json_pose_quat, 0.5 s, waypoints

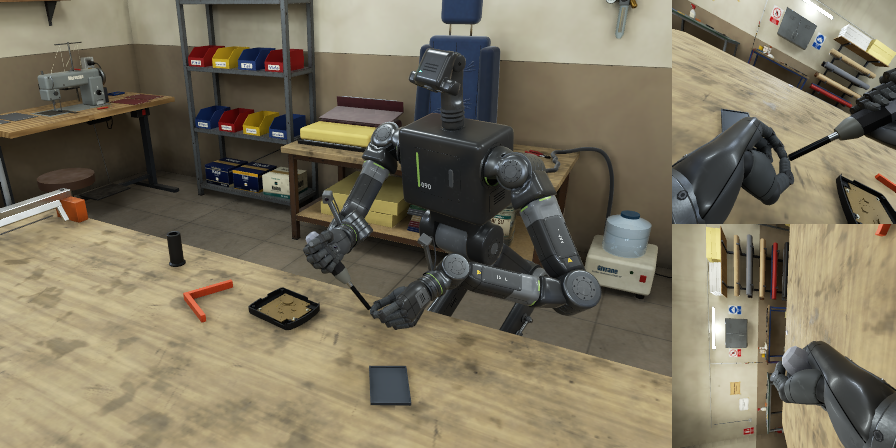R 645 118 240, 52 76 40, 83 -35 -43, 0, tips 35 64 103, 20 37 68, 6 36 68, -9 32 64, -21 30 62. L 559 168 67, 61 -67 -42, -77 -63 -11, 0, tips 19 -39 107, 19 -51 108, 7 -45 63, -10 -43 56, -22 -42 51. Base. Camera 1341 903 734, -63 -68 -39, -73 69 -2
{"right": {"position": [0.645, 0.118, 0.240], "rotation": [0.556, -0.533, -0.132, -0.624], "gripper": 0.000, "thumb": [0.035, 0.064, 0.103], "index": [0.020, 0.037, 0.068], "middle": [0.006, 0.036, 0.068], "ring": [-0.009, 0.032, 0.064], "little": [-0.021, 0.030, 0.062]}, "left": {"position": [0.559, 0.168, 0.067], "rotation": [0.188, 0.748, -0.384, 0.507], "gripper": 0.000, "thumb": [0.019, -0.039, 0.107], "index": [0.019, -0.051, 0.108], "middle": [0.007, -0.045, 0.063], "ring": [-0.010, -0.043, 0.056], "little": [-0.022, -0.042, 0.051]}, "base": [0.000, 0.000, 0.000]}

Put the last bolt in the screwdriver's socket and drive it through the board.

{"right": {"position": [0.642, 0.117, 0.242], "rotation": [0.555, -0.534, -0.130, -0.625], "thumb": [0.034, 0.067, 0.101], "index": [0.022, 0.046, 0.057], "middle": [0.005, 0.044, 0.059], "ring": [-0.010, 0.043, 0.053], "little": [-0.022, 0.041, 0.045]}, "left": {"position": [0.558, 0.168, 0.066], "rotation": [0.188, 0.749, -0.385, 0.505], "thumb": [0.020, -0.045, 0.104], "index": [0.020, -0.046, 0.105], "middle": [0.007, -0.044, 0.063], "little": [-0.021, -0.042, 0.051]}}
